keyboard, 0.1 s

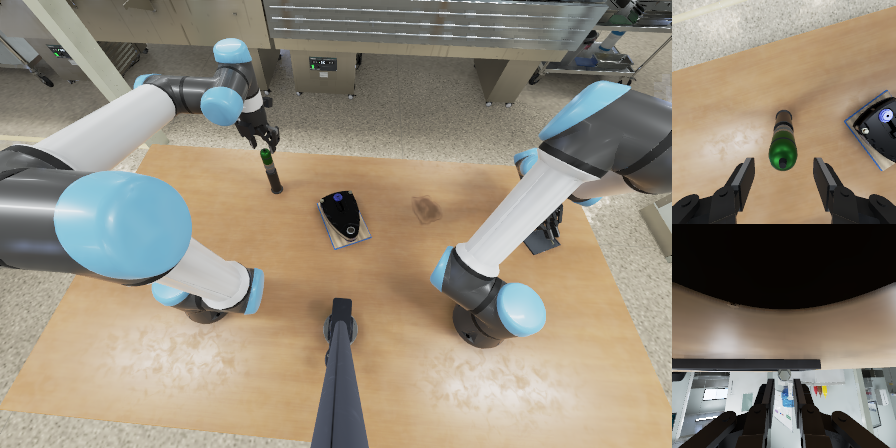R 757 811 414, 33 48 -81, 93 0 38, 20. L -235 606 622, 0 100 1, 94 0 -34, 60. Camera 846, 0 88 48, 100 0 0

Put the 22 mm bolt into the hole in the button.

R> f3
